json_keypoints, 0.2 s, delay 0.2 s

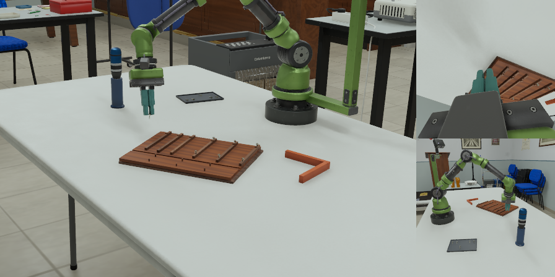R 478 -98 75, 11 31 -95, -94 34 0, 6. Camera 1341 1396 598, -55 -76 -33, -81 58 2
{"arm": {"points": [464.1, -134.4, 188.3, 489.8, -102.1, 74.9, 465.3, -93.1, 74.9]}}

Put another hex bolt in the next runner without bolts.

{"arm": {"points": [496.9, -90.4, 182.4, 510.7, -38.6, 74.6, 490.7, -37.2, 74.6]}}
